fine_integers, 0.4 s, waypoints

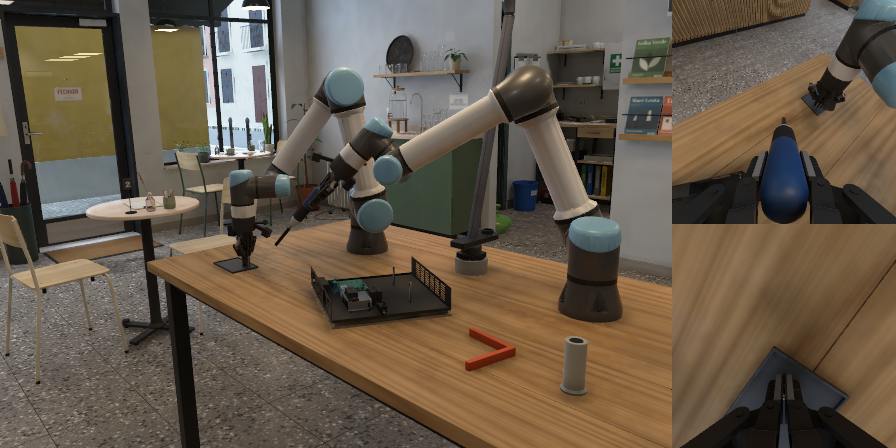R 493 -538 28, 0 0 -100, 85 53 0, 2. L 410 -251 259, 46 -53 -72, -64 -75 14, 32. Camera 1423 1109 567, -61 -76 -22, -78 63 -3
49323,-53794,2818,15250,27435,-15,169,40999,-25107,25895,24685,-8289,9104,3232

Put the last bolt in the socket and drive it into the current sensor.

49363,-53493,4341,16151,27116,62,0,40984,-25089,25983,24653,-8279,9143,0
